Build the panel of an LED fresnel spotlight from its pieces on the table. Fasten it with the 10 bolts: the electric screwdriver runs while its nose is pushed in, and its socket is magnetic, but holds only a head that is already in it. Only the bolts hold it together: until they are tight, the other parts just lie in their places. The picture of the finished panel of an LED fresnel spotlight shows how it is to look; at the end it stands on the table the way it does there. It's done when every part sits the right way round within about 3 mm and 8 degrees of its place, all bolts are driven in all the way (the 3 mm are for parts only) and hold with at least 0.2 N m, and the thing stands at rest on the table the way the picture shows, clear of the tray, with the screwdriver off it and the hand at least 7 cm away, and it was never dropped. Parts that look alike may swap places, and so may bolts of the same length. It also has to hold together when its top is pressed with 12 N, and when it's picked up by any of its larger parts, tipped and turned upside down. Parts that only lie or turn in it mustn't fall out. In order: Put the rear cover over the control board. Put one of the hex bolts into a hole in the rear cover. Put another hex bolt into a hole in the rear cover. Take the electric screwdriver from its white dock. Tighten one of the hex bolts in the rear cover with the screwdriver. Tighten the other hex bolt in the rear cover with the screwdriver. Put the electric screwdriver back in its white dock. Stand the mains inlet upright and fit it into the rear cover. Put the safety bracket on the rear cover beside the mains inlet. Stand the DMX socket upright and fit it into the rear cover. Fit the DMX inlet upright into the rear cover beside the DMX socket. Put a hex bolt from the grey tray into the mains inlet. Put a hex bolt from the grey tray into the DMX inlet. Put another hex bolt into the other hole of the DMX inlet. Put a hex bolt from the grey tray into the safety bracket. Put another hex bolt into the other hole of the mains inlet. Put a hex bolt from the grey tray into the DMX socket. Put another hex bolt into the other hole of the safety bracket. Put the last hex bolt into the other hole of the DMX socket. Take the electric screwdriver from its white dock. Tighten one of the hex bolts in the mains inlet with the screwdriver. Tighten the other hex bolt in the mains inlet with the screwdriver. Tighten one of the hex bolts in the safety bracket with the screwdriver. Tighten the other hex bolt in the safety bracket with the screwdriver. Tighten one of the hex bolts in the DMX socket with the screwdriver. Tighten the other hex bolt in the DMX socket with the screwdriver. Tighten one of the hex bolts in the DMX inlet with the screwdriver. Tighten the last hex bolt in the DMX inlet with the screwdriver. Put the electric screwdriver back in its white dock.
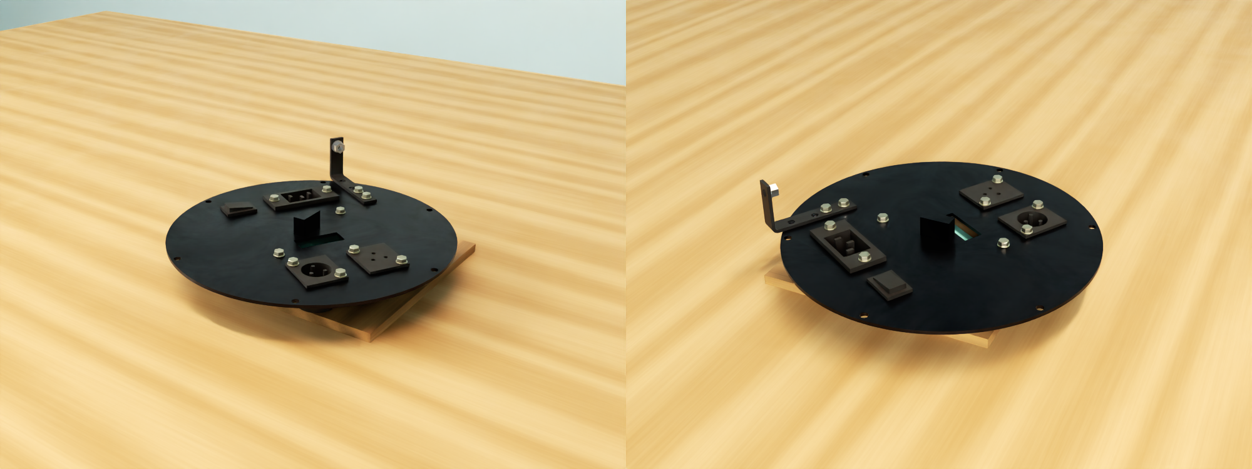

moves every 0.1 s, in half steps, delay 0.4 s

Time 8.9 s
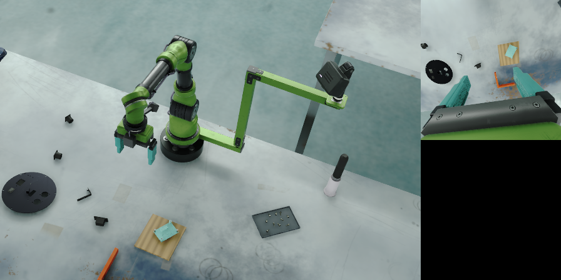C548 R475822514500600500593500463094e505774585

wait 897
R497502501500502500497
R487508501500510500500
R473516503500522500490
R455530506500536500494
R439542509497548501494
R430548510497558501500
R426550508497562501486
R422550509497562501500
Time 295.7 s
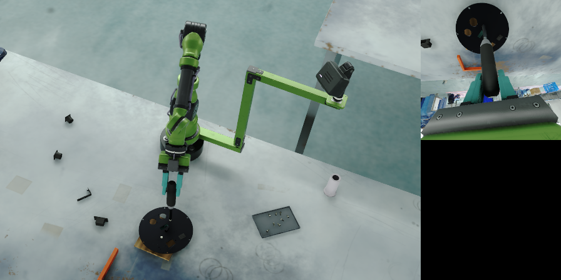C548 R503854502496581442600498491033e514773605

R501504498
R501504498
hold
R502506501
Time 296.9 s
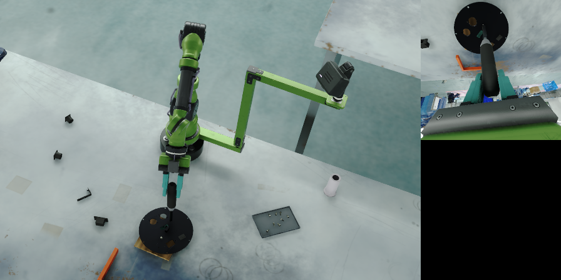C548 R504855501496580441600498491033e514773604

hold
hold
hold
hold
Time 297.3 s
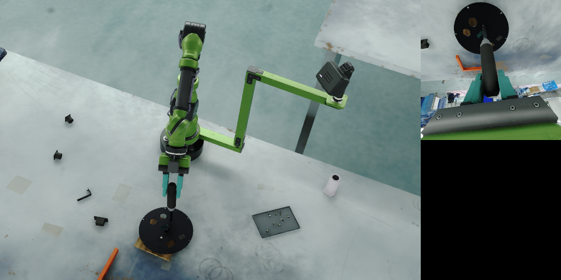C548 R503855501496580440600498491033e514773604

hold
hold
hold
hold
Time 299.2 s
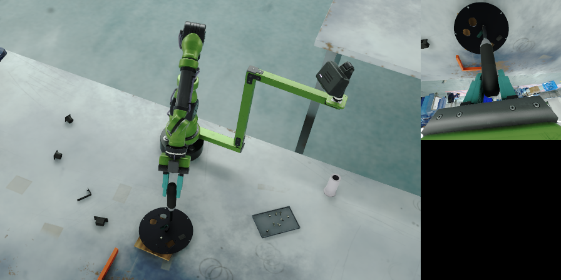C548 R503855501496580440600498491033e514773604

hold
hold
hold
hold
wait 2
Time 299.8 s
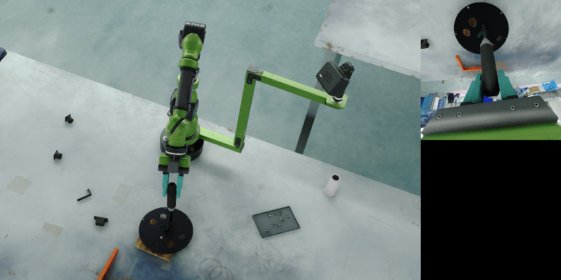C548 R503855501496580440600498491033e514773604

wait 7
R499520504
R499512504
R499506504
R499502502
R500500500
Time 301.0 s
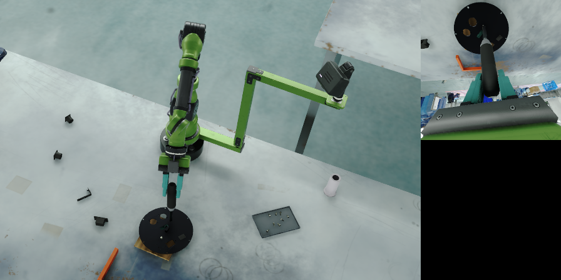C548 R503855501496580440600498491033e514773604

R499498502
R499496502
R499494502
hold
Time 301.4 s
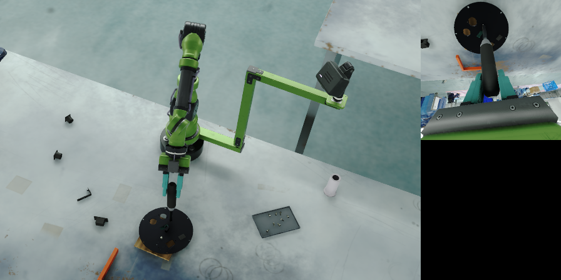C548 R503855501496580441600498491033e514773604

hold
hold
hold
hold
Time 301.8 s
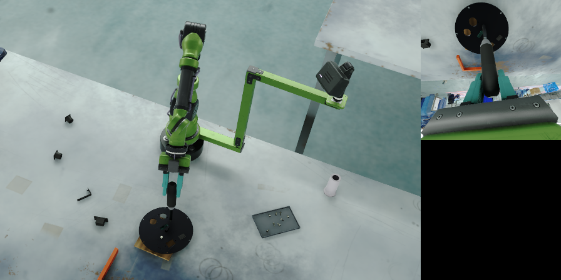C548 R503854501496581442600498491033e514773604

hold
R500498500
hold
hold
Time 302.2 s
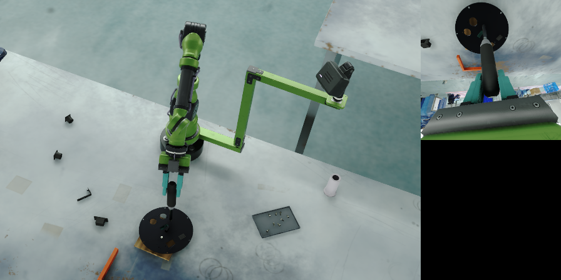C548 R503854501496581442600498491033e514773604

hold
hold
hold
hold
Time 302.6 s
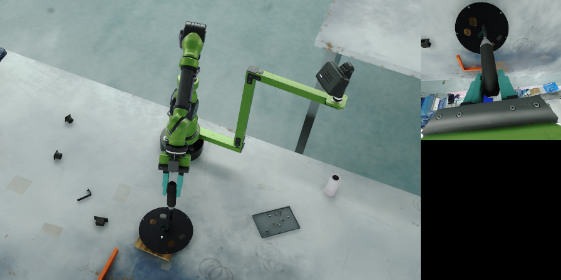C548 R503854501496581442600498491033e514773604

hold
hold
hold
hold
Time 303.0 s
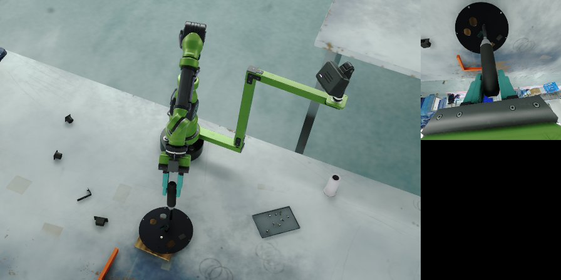C548 R503854501496581442600498491033e514773604

R497498501
hold
hold
hold
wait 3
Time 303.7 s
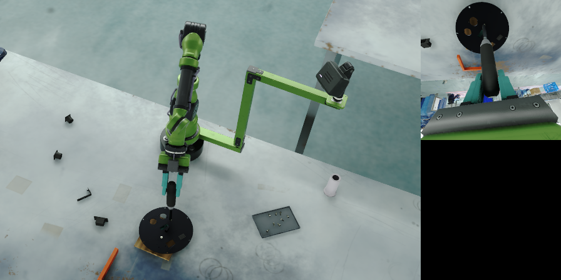C548 R503854501496581442600498491033e514773604

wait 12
R500500500
R500502500
R500504500
R499504502
R501506503
R500510504
R500512504
R499514504
R499514504
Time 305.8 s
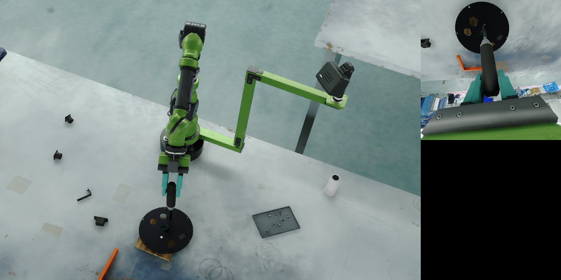C548 R503854501496581442600498491033e514773604

R497514503
R497514503
hold
R499516504
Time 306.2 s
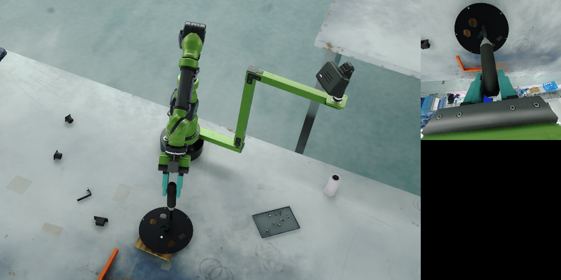C548 R503855502496581441600498491033e514773604

hold
hold
hold
hold
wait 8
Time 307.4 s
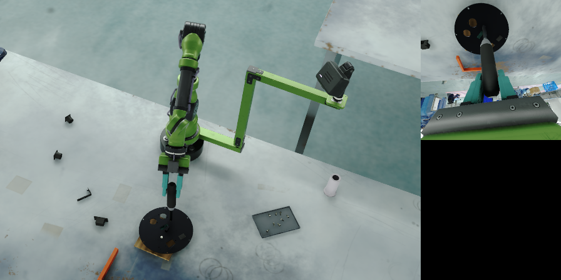C548 R503855502497581441600498491033e514773604

R499518504
hold
hold
hold
R497520503
hold
hold
hold
hold
R499522504
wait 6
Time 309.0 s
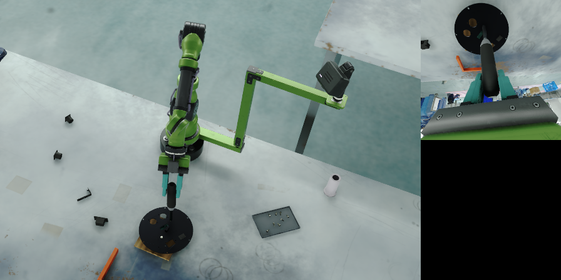C548 R503855502497581441600498491033e514773604

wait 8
R499516504
R497508503e491500496
R497504501
R498500499
R498498499
R498496499
R497496501
R498494499
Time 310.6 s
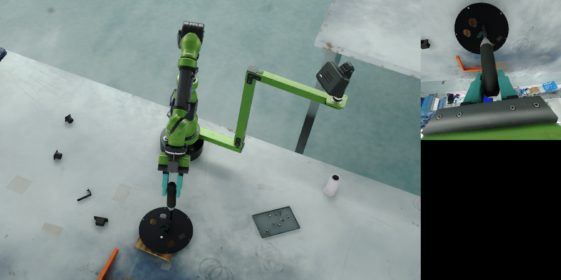C548 R503855502497581441600498491033e513773604

hold
R500496500
hold
hold
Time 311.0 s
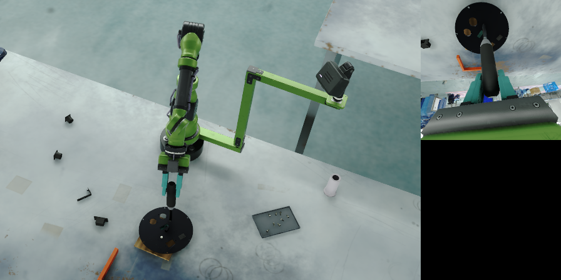C548 R503854501496581442600498491033e513773604

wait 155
R501496503
R500490506
R497488514
R493492529498500499500
R490496537
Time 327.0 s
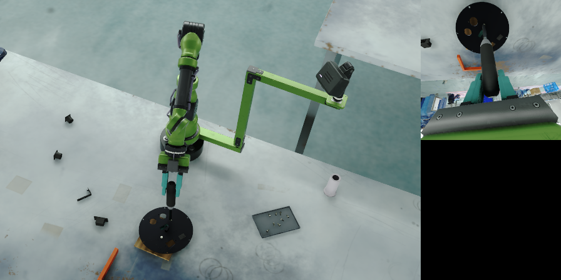C548 R503854501496581442600498491033e513773604

R490498532
R494498521
R498500510499500502500
hold
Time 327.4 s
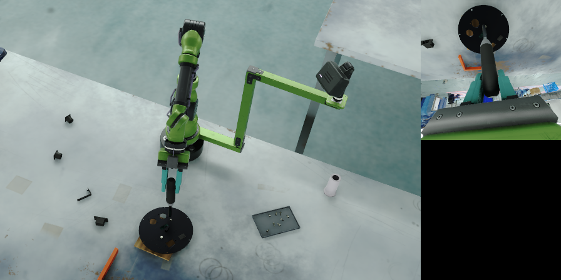C548 R503852504496581442600498491032e514774609

hold
hold
R500498500
hold
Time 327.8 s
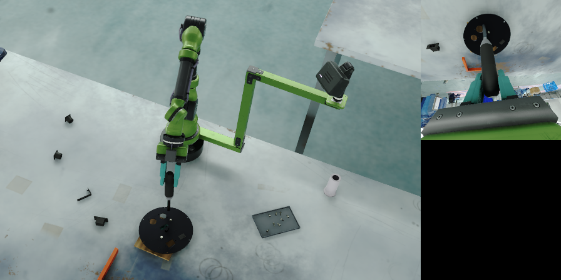C548 R501852510496581441600498491033e514775614

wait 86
R501498496
R504498489
R507500481
R509500478
R509502478
R509504478
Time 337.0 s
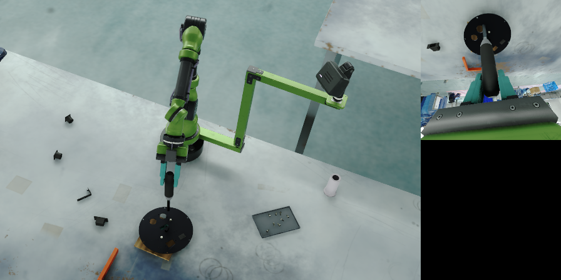C548 R501852509496581441600499491032e514775614

R505504481
R504504489
R502502494
hold
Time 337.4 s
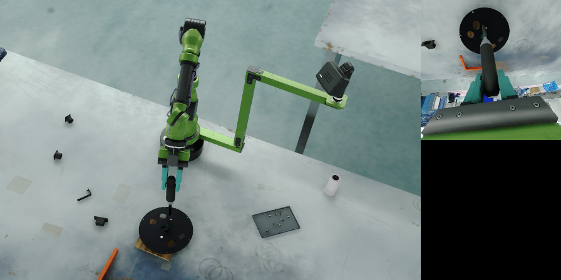C548 R503852505496581441600499491032e514774609

hold
hold
hold
hold
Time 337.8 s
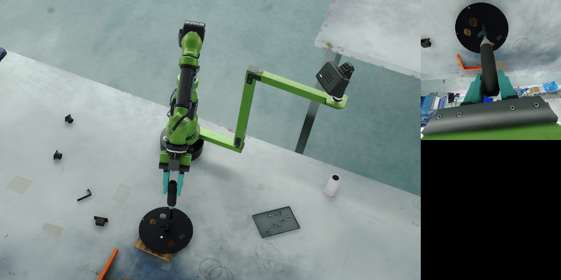C548 R504853502496581441600499491032e513773606

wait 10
R500498500
R500498500501500498500
R498498499
hold
hold
hold
hold
hold
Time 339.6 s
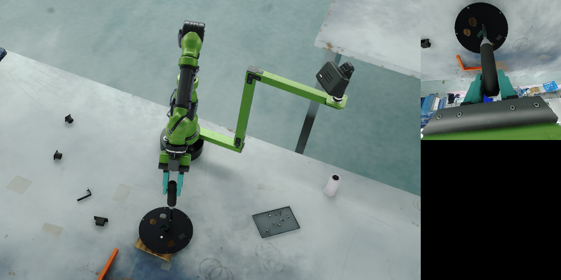C548 R503853502496581441600498491032e513773605

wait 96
R500502500
R500504500
R502504501
R502504501
hold
hold
hold
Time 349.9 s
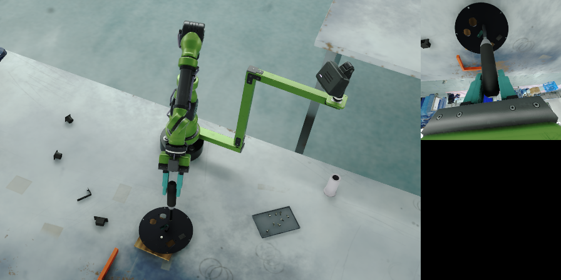C548 R503854502496581441600498491032e513773605

hold
hold
hold
hold
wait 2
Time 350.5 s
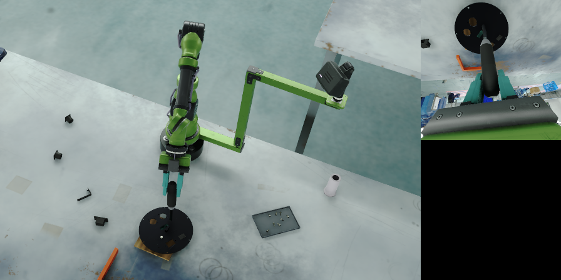C548 R504854502496580441600498491032e513773605

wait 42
R498502499
hold
hold
hold
hold
hold
hold
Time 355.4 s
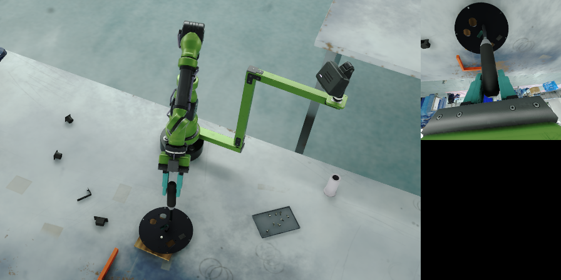C548 R503854502496581441600498491032e513773605

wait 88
R498502499
hold
hold
hold
hold
hold
hold
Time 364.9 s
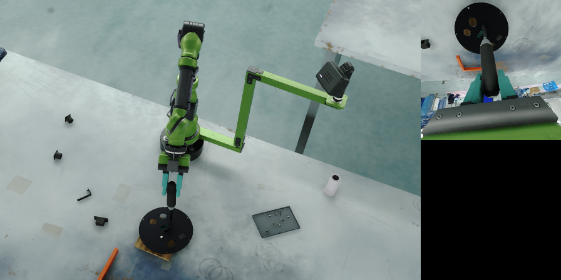C548 R503854502497581441600498491032e513773605

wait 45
R498500499
hold
hold
R498502499
hold
hold
hold
hold
hold
